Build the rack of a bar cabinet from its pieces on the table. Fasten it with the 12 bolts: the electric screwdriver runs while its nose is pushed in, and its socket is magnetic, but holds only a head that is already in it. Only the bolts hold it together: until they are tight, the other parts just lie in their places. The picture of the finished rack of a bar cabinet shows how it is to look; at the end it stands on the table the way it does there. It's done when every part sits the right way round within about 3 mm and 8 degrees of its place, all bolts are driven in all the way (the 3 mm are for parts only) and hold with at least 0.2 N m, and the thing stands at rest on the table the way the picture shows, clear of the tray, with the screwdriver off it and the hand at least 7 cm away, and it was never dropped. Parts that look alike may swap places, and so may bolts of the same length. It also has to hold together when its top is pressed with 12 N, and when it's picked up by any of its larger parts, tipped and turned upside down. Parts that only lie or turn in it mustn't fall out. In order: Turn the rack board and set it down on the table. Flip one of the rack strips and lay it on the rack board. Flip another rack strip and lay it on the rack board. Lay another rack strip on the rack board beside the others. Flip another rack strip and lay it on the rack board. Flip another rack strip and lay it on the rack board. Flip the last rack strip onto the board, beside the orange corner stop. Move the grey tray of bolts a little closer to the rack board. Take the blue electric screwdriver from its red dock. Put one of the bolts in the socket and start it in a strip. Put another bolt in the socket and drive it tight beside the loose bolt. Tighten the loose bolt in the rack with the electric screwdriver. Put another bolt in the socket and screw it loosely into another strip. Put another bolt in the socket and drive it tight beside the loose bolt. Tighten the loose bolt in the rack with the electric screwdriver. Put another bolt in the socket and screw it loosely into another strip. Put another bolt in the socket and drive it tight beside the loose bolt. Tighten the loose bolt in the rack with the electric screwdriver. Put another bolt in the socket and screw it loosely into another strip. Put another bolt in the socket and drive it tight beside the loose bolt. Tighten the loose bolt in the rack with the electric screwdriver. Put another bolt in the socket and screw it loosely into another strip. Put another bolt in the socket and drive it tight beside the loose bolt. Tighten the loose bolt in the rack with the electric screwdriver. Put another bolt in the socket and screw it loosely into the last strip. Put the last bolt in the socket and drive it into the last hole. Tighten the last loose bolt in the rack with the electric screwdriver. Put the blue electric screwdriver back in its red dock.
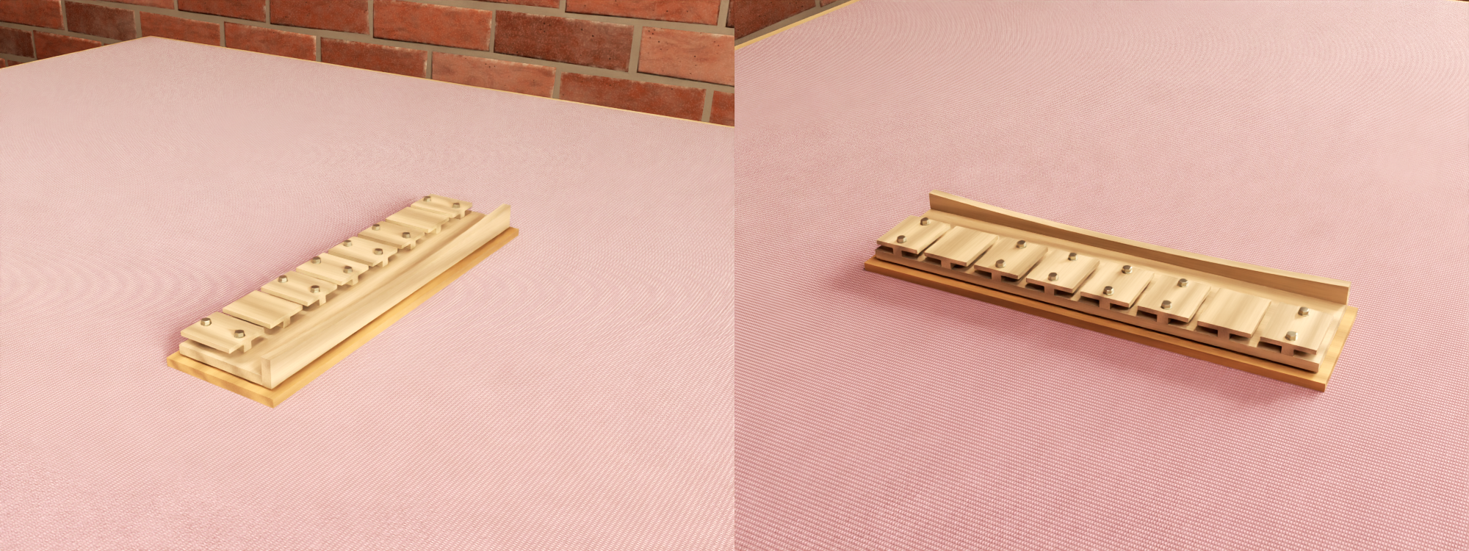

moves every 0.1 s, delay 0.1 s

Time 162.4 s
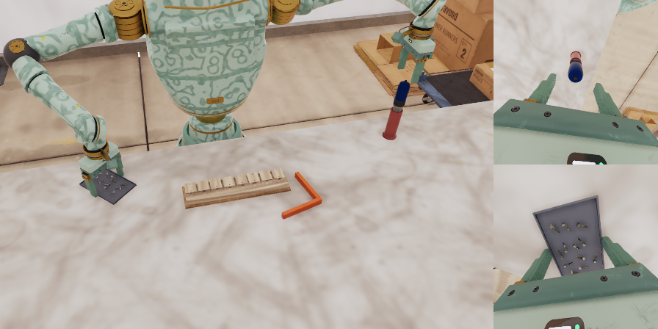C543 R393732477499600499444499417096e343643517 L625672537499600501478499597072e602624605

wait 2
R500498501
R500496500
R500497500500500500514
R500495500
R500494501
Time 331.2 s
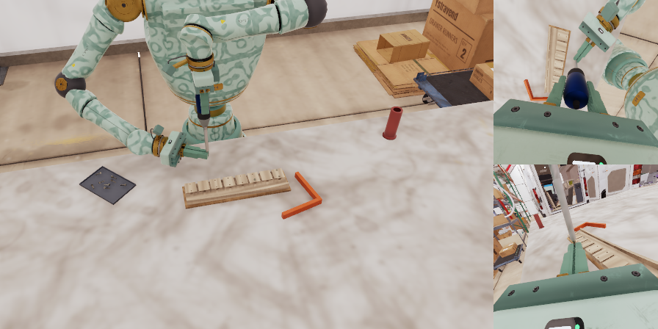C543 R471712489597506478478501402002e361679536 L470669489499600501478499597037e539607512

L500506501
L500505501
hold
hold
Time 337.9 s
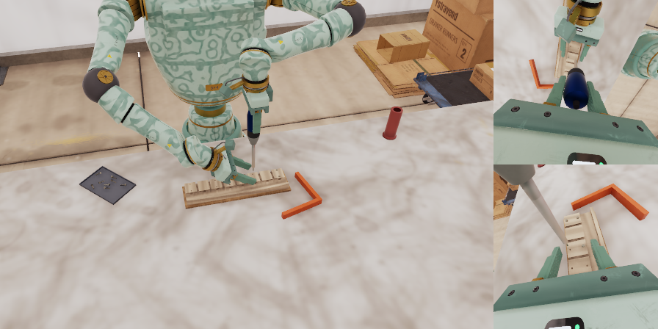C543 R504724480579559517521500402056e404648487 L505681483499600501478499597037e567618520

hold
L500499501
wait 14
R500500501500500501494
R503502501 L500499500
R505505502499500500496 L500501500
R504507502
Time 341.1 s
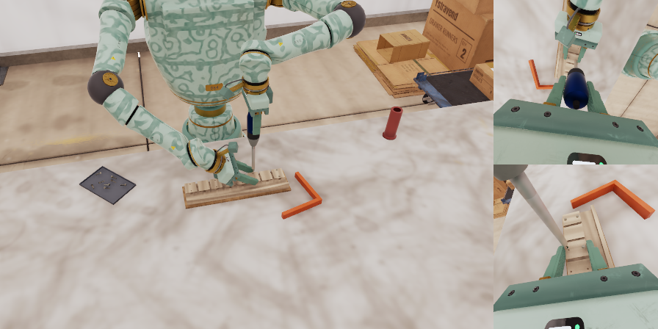C543 R506727480579559517521500402040e407650488 L505682483499600501478499597037e567618520

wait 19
L500499500
L499504500
L499509500
L499507500
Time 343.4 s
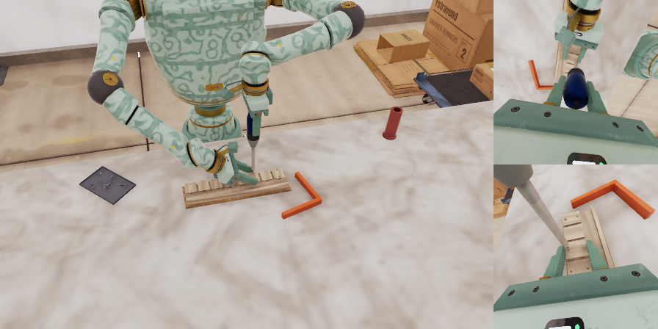C543 R506727480579559517521500402040e407650488 L505683483499600501478499597037e566619520

hold
hold
hold
hold
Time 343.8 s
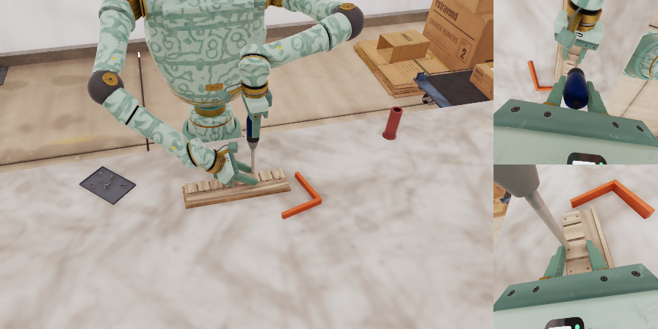C543 R506727480579559517521500402040e407650488 L505684483499600501478499597037e566620520

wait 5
L500500501
L500499501
L500497501
L500497501
hold
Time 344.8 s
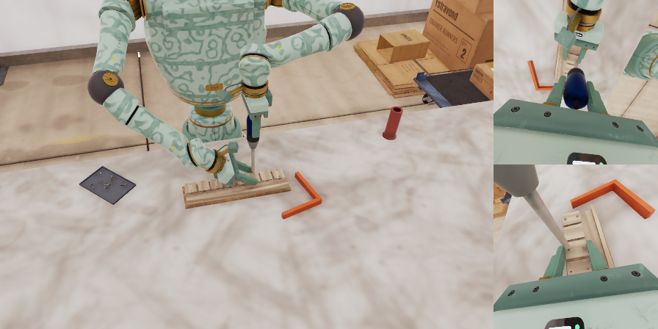C543 R506727480579559517521500402040e407650488 L505684483499600501478499597037e566620520

hold
hold
hold
hold
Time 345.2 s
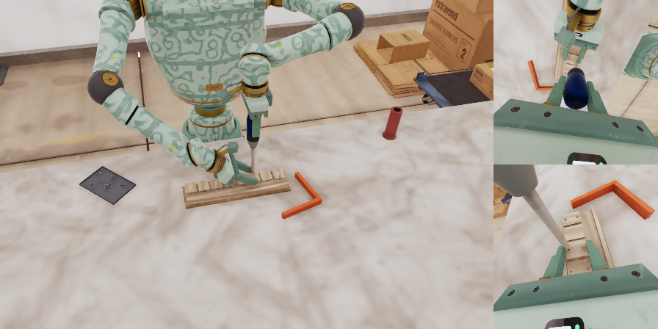C543 R506727480579559517521500402040e407650488 L505684483499600501478499597037e566620520

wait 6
L500500501
L500502501
hold
hold
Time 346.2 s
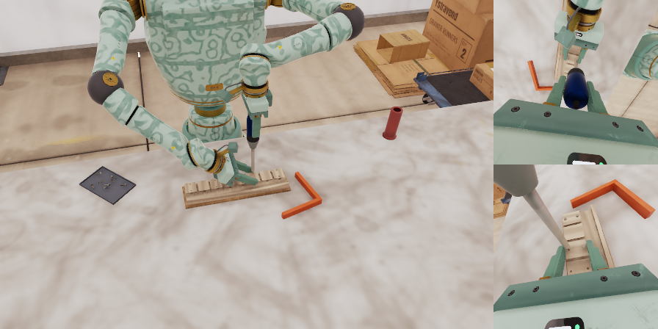C543 R506727480579559517521500402040e407650488 L505684483499600501478499597037e566620520

hold
hold
hold
hold
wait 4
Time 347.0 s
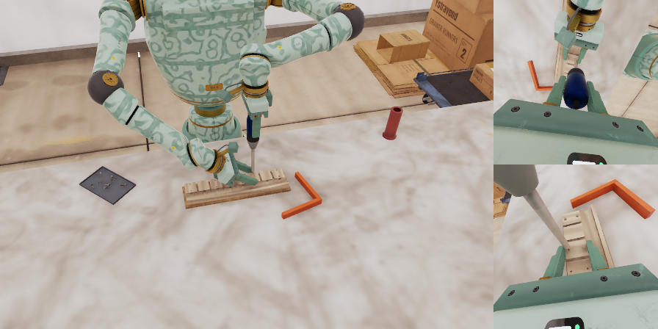C543 R506727480579559517521500402040e407650488 L505684483499600501478499597037e566620520

L500500501
L500498502
L500497502
hold
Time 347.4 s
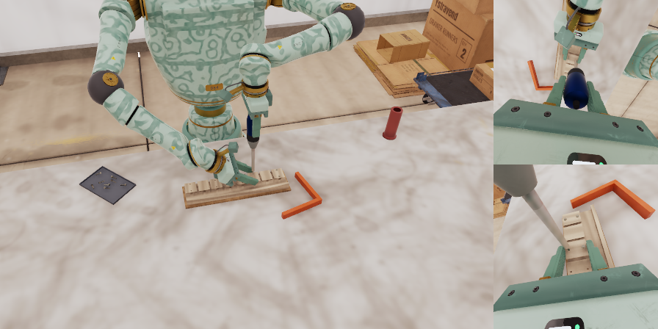C543 R506727480579559517521500402040e407650488 L505684483499600501478499597037e566620520

hold
hold
hold
hold
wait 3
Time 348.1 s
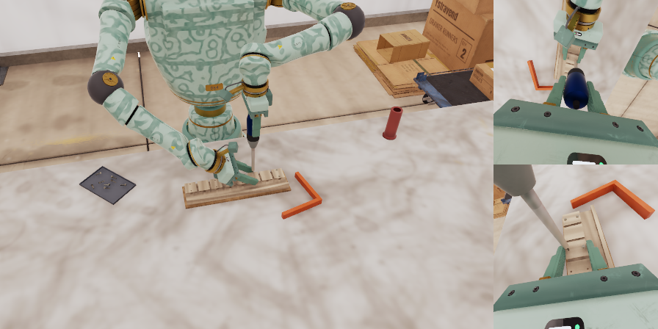C543 R506727480579559517521500402040e407650488 L505684483499600501478499597037e566620520

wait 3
L500499500
L500501500e500506500
L500501500
hold
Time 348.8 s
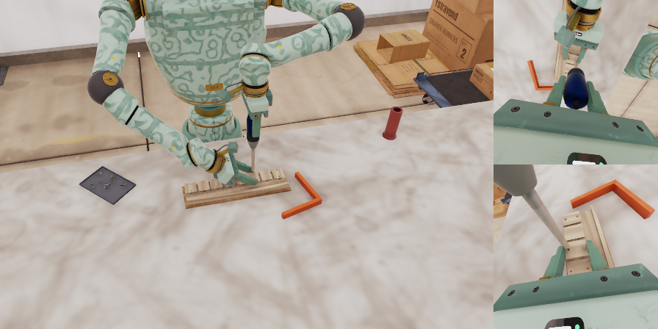C543 R506727480579559517521500402040e407650488 L505684483499600501478499597037e566621520

hold
hold
hold
hold
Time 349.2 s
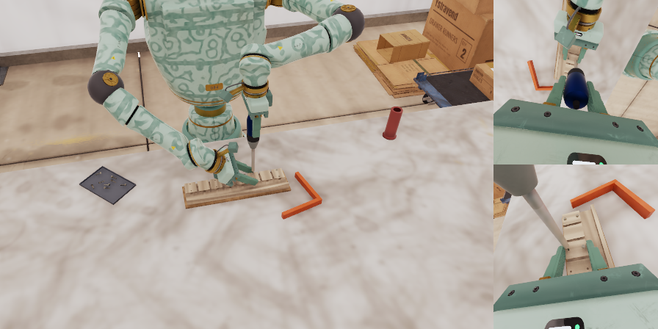C543 R506727480579559517521500402040e407650488 L505684483499600501478498597037e566621520

hold
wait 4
L500497500
L501492500
L501490501
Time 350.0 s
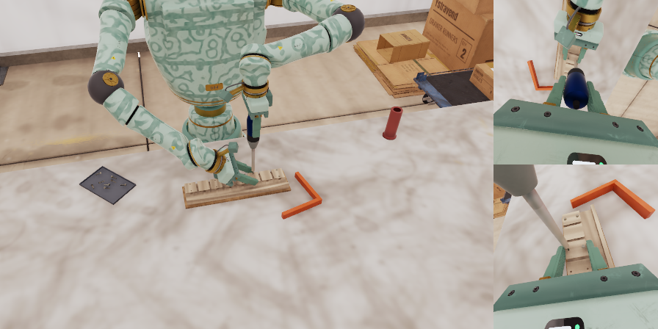C543 R506727480579559517521500402040e407650488 L505684483499600501478498597037e566621520

hold
hold
hold
hold
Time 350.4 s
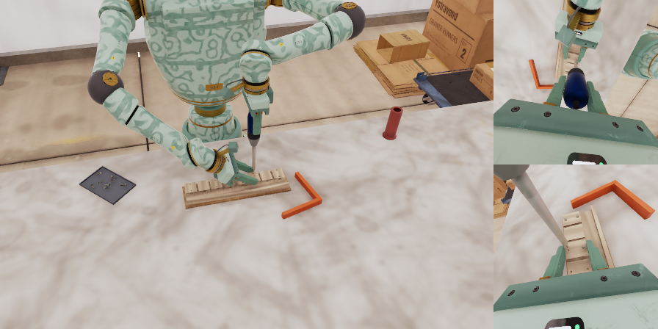C543 R506727480579559517521500402040e407650488 L506682483499600501478499597037e567620520

hold
hold
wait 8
L500499500
L499504501
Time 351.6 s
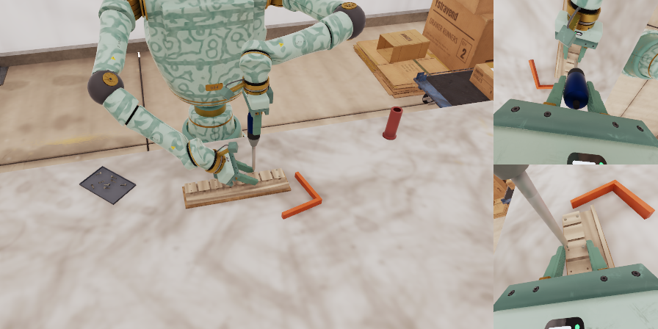C543 R506727480579559517521500402040e407650488 L506682483499600501478499597037e567620520

L498508502
L498506502
hold
hold
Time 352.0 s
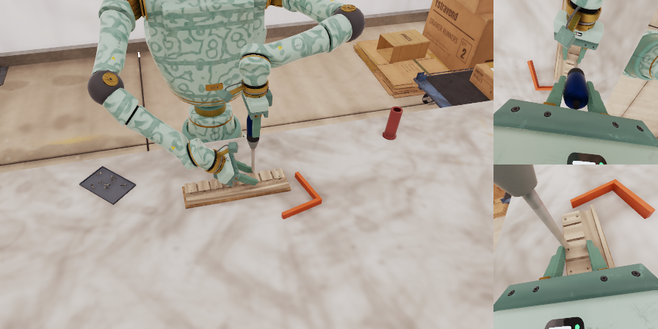C543 R506727480579559517521500402040e407650488 L505684483499600501478499597037e566621520

hold
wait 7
L500499501
L500498500
hold
